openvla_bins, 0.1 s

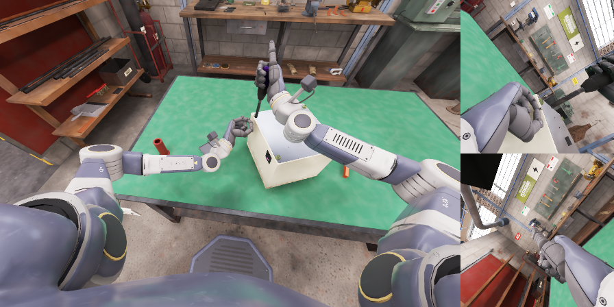R 53 -261 455, -87 -47 12, 48 -79 38, 0, tips 65 95 80, 22 35 63, 6 31 58, -11 28 52, -28 41 70. L 92 -119 609, 96 -27 7, 26 79 -56, 0, tips 18 -41 106, 19 -54 107, 7 -43 69, -10 -41 62, -22 -39 56. Base. Camera 1381, 0 -58 -82

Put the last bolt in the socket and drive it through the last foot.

128 128 128 128 128 128 0 128 128 128 128 128 128 128 128 128 128 128 128 128 128 128 129 127 128 128 128 128 0 128 128 128 128 128 128 128 128 127 128 128 128 128 128 128 128 128 128
